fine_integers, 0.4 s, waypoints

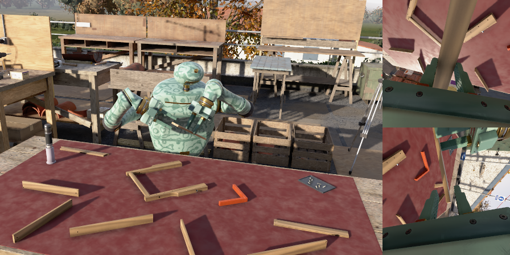R 661 -204 338, 23 85 -47, -13 51 85, 32. L 594 -94 276, 13 -51 -85, 77 59 -24, 34. Base. Camera 2070 -547 826, -90 28 -33, 28 96 3
66144,-20438,33832,-54,24916,14364,3154,59384,-9384,27577,11373,24781,-6092,3420,0,0,0

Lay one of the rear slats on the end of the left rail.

64790,-30438,37033,-53,24895,14364,3154,57110,-8877,20551,7174,28331,-4602,2420,0,2,0
